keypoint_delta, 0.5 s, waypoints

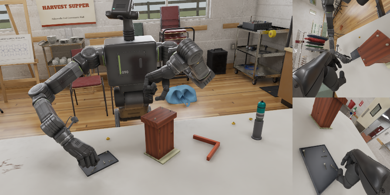R -264 621 750, 11 99 -4, 93 -12 -36, 3, tips 18 34 107, 18 60 108, 6 43 74, -10 40 66, -22 39 59. L 6 353 778, -28 86 -43, 84 1 -54, 3, tips 18 -34 106, 18 -60 108, 6 -44 74, -10 -40 66, -22 -39 60. Base. Camera 654, -2 40 92, 100 5 0

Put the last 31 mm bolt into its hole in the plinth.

R513536515499501499499501499t499499500i500500500m500500500r500500500l500500500 L500500500496500503504500498t500500500i500501500m500500500r500500500l500500500 B500500500
